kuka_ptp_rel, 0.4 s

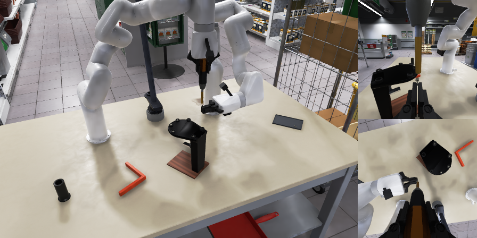R joints -82 -32 109 59 31 106 51, 355 123 422, 0 0 -100, -20 -98 0, 30. L joints 103 6 -117 155 80 99 26, 356 146 220, 0 -100 -4, -100 0 0, 2. Camera 1282 -328 856, -78 29 -55, 36 93 -3

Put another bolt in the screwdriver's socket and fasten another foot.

R: PTP_REL {A1 2.25, A2 0.45, A3 -0.93, A4 3.35, A5 -0.62, A6 -2.23, A7 -0.37}
R: GRIP(20.4)
L: PTP_REL {A1 0.01, A2 0.42, A3 -0.06, A4 0.01, A5 0.13, A6 0.38, A7 0.11}
L: GRIP(0.0)
